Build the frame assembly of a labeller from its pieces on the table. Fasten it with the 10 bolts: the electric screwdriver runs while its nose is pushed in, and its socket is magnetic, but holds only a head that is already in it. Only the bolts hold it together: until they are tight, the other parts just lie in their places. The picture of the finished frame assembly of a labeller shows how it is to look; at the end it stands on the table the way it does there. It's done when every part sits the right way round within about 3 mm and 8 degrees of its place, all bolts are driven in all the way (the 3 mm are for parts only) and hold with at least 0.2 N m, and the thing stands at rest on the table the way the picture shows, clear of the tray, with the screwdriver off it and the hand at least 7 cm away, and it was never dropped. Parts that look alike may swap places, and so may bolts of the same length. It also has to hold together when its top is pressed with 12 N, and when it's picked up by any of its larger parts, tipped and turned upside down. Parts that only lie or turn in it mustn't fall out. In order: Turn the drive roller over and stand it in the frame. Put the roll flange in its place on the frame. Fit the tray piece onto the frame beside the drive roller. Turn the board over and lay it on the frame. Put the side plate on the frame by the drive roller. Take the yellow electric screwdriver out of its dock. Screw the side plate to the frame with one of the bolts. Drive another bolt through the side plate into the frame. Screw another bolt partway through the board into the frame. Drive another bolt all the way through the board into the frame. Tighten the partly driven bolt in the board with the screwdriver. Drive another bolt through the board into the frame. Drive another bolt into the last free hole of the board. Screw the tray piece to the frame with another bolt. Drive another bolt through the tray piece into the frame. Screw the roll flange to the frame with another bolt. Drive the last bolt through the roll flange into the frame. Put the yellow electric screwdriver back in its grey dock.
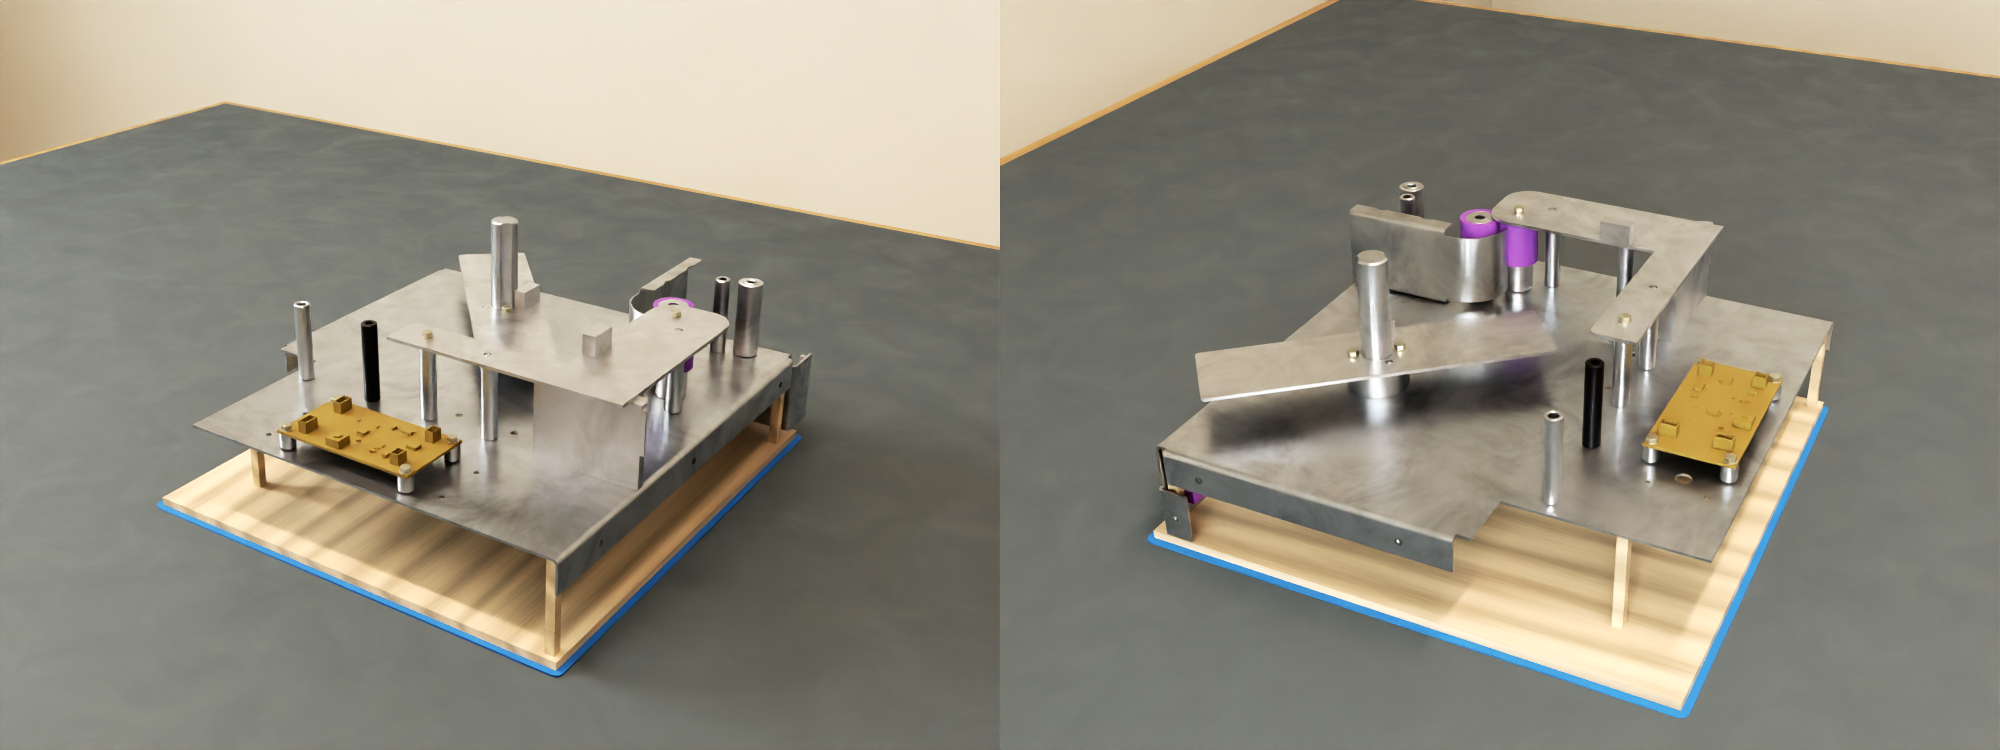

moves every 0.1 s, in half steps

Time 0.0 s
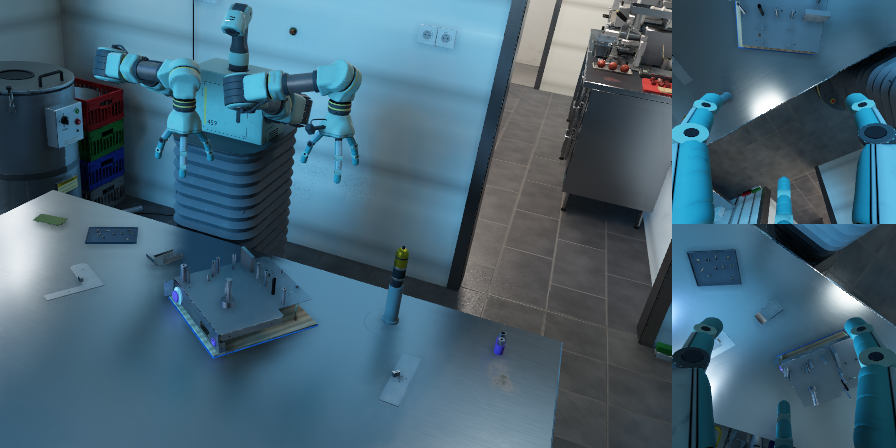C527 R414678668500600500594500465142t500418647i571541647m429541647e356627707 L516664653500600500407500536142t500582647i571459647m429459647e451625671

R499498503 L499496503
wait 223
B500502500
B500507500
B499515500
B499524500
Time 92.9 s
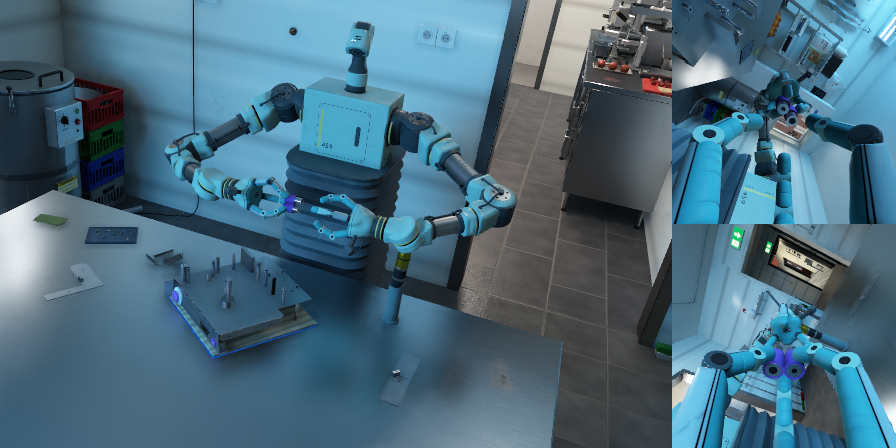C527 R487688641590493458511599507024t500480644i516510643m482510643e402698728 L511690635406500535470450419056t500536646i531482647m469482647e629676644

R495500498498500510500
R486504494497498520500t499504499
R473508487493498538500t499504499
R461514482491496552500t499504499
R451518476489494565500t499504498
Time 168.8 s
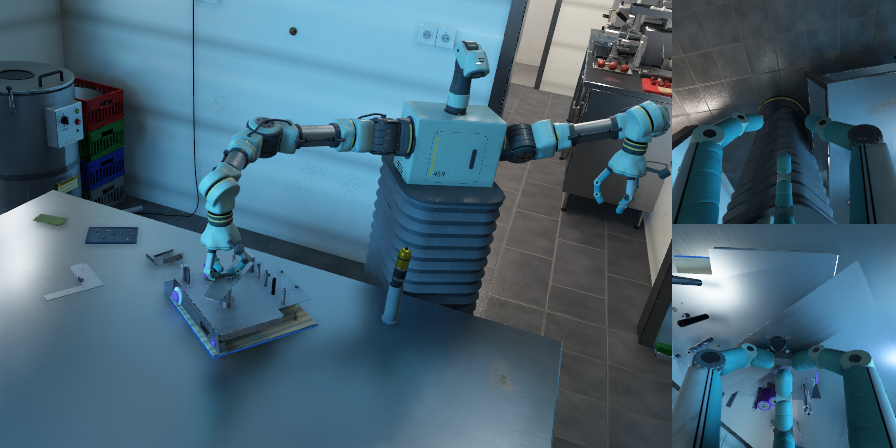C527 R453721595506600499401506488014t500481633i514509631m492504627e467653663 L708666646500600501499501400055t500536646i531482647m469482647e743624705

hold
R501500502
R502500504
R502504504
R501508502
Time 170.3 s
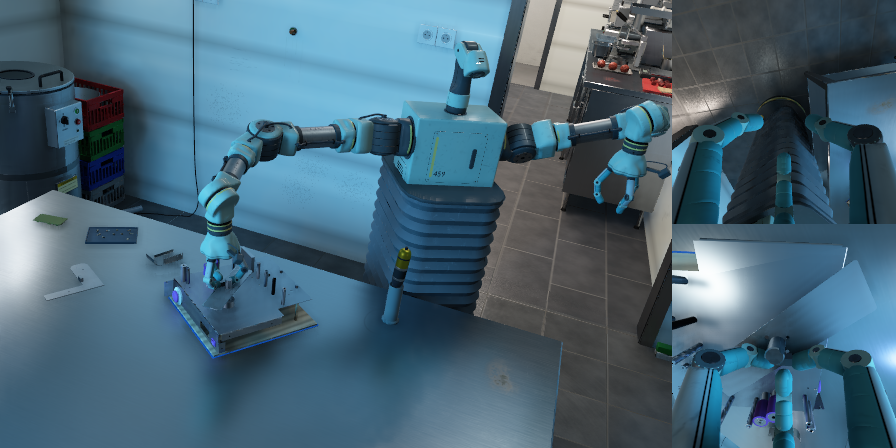C527 R453728595506600499401506488014t500481632i514509632m492504627e468654662 L708666646500600501499501400055t500536646i531482647m469482647e743624705

R501510502
R502510504
R502510504
R501510502
R501510502
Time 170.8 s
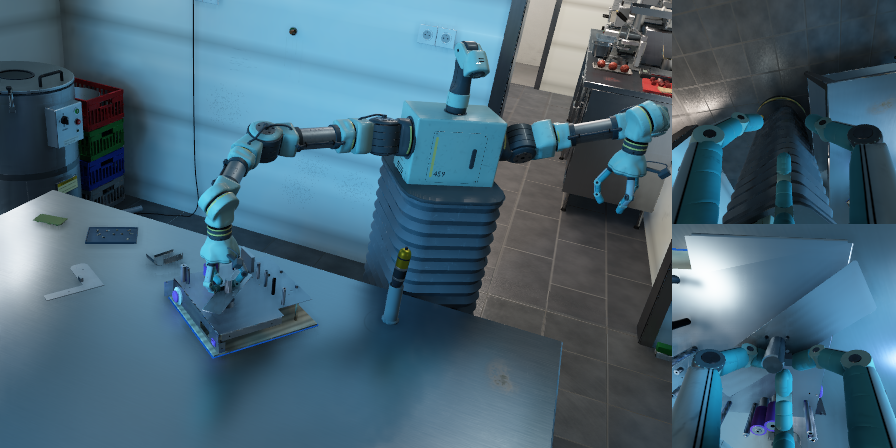C527 R453731595506600499401506488014t500481632i514509632m492504627e468655662 L708666646500600501499501400055t500536646i531482647m469482647e743624705

R501508502
R501508502i495491494
R501510502
R501510502
R501510502
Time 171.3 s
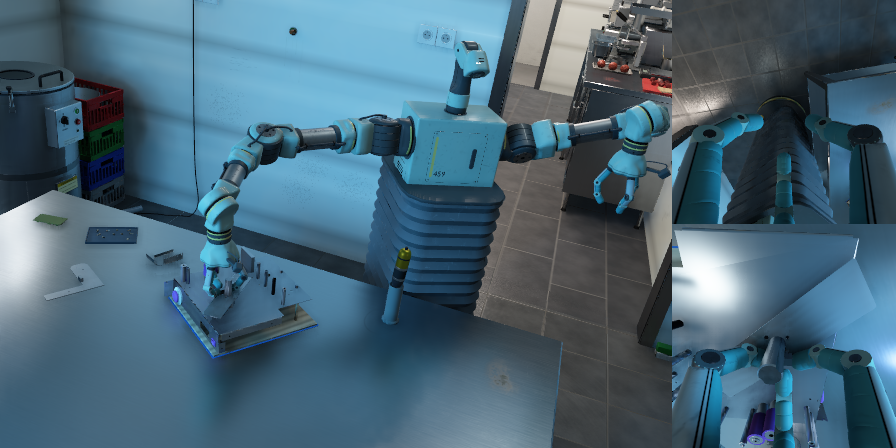C527 R453733595506600499401506488014t500481632i514509632m492504627e468656661 L708666646500600501499501400055t500536646i531482647m469482647e743624705

R501506502
hold
R502500504
R502500504
R501502502
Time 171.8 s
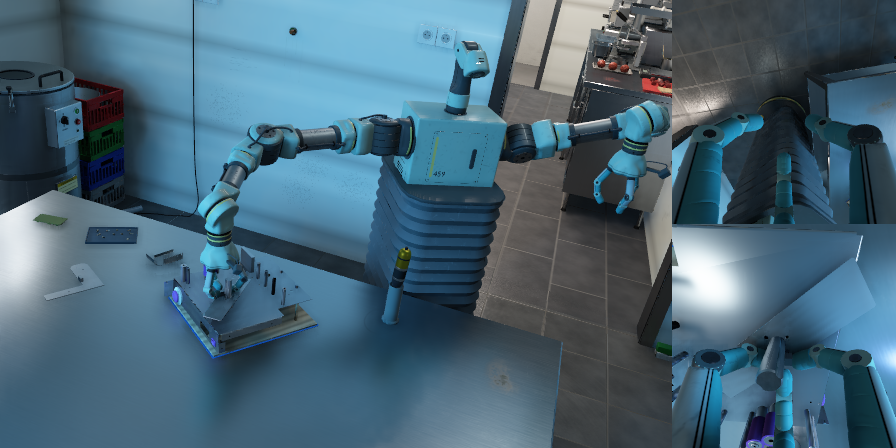C527 R453735595506600499401506488014t500481632i515509632m492504627e468656661 L708666646500600501499501400055t500536646i531482647m469482647e743624705

hold
R501500502
R501500502
hold
R501500502
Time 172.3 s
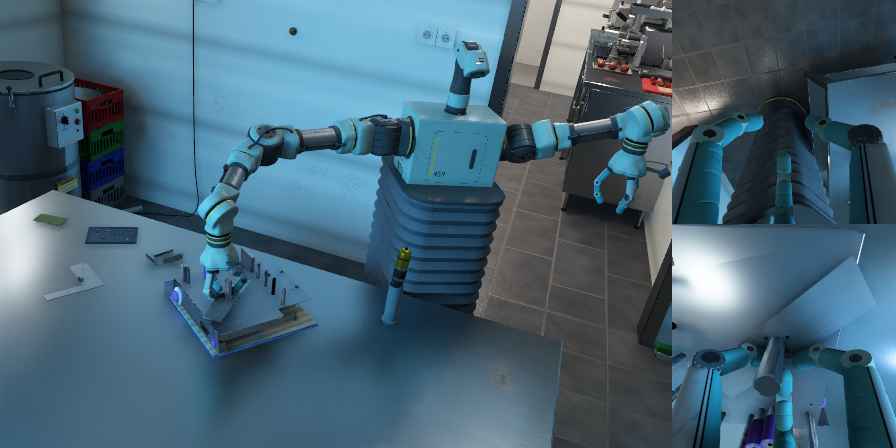C527 R453736595506600499401506488014t500481632i515508632m492504627e468657661 L708666646500600501499501400055t500536646i531482647m469482647e743624705

R501500502
R502502504
R502504504
hold
R501496502
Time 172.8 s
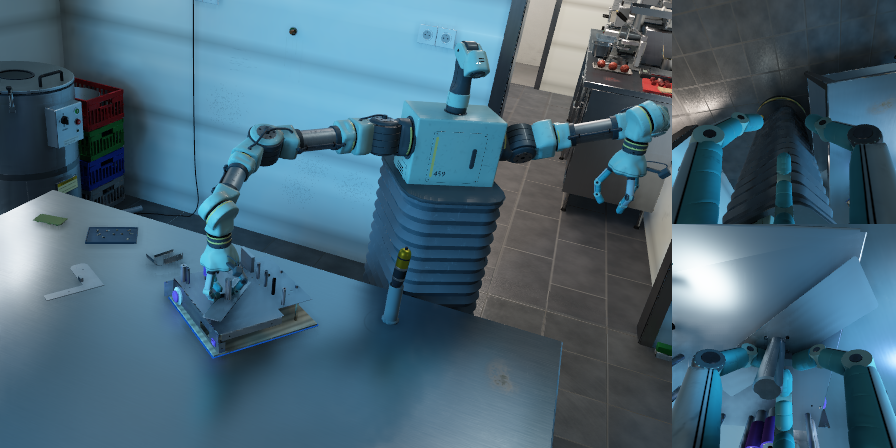C527 R453736595506600499401506488014t500481632i515509631m492504627e468657661 L708666647500600500499500400055t500536646i531482647m469482647e743624705

Ri494491495
hold
hold
hold
hold
hold
hold
hold
hold
hold
hold
hold
hold
hold
Ri494492495
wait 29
Rt500505497i495494496
Rt500502499i498497499
Rt500499500i501500500m499500500
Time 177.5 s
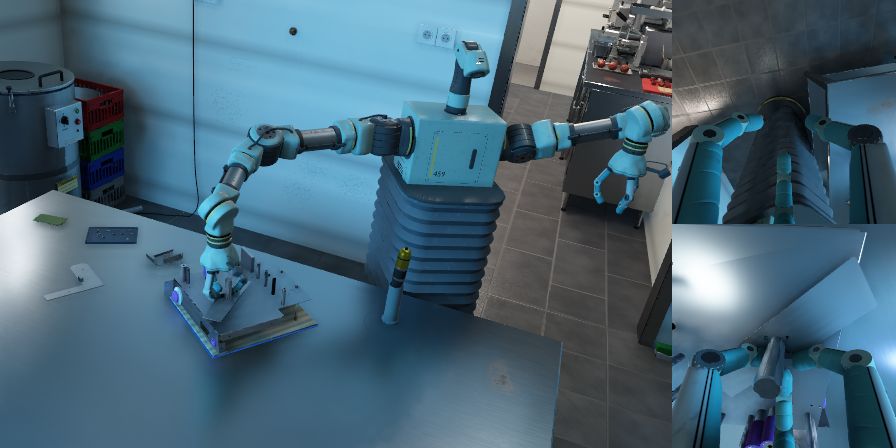C527 R453736595506600499401506488014t500481632i515509632m492504627e468657661 L708666646500600501499501400055t500536646i531482647m469482647e743624705

Rt500498500i502501500m498501500
Rt500496500i503502500m497502500
Rt500495500i504502500m496503500
Rt500495500i505503501m491505503
Rt500497500m491506504
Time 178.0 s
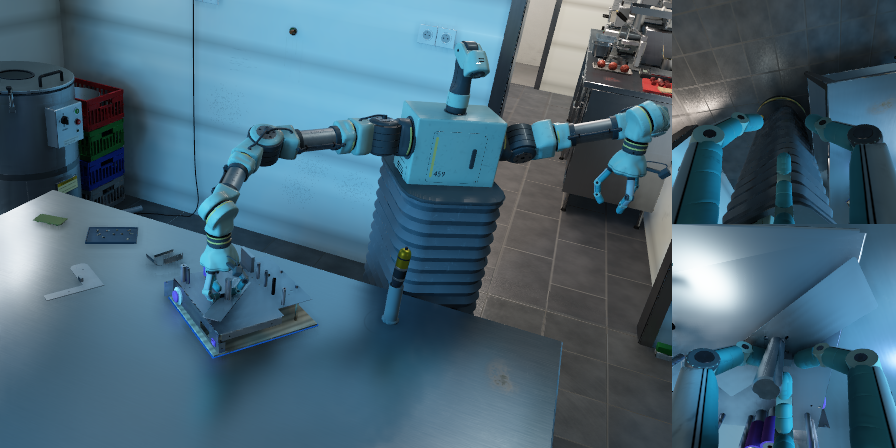C527 R453736595506600499401506488024t500476633i519511632m487507628e468657661 L708666646500600501499501400055t500536646i531482647m469482647e743624705

Rt500499500m492505504
Ri502501501m495503503
hold
Ri502501501
hold
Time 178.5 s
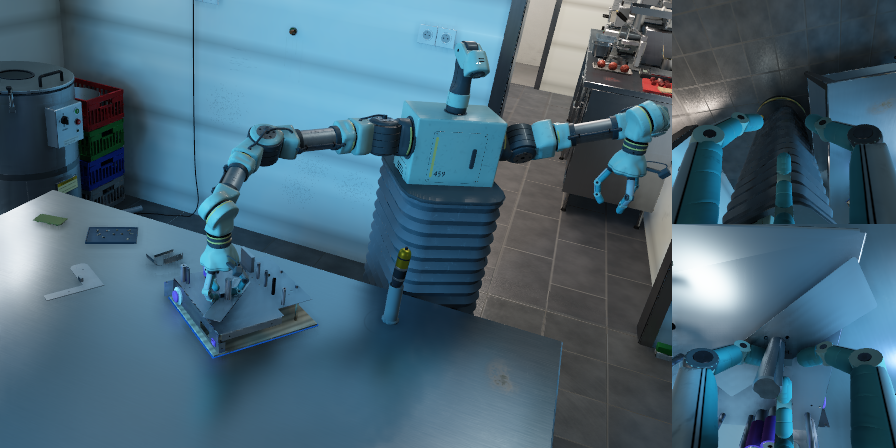C527 R453736595506600499401506488033t500475633i521512632m479512632e468657661 L708666646500600501499501400055t500536646i531482647m469482647e743624705

R501496502
R501494502
Ri502501501
hold
Ri500500499
